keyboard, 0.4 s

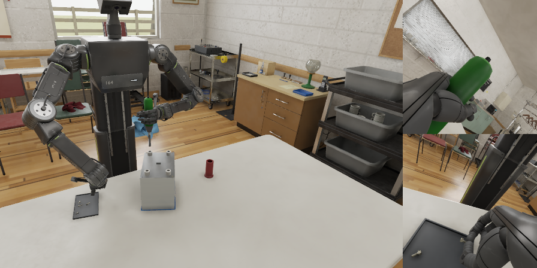R -433 767 921, -23 97 -2, -12 -1 99, 0, tips 15 34 89, 16 45 91, 5 38 53, -9 36 47, -18 35 42. L -237 415 1010, -79 -11 -60, -61 23 76, 0, tips 14 -45 102, 17 -65 105, 4 -38 104, -10 -50 102, -23 -51 91. Base. Camera 791, 2 44 90, 100 -5 0

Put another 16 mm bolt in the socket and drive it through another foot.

R> r7 i2 e14 l5
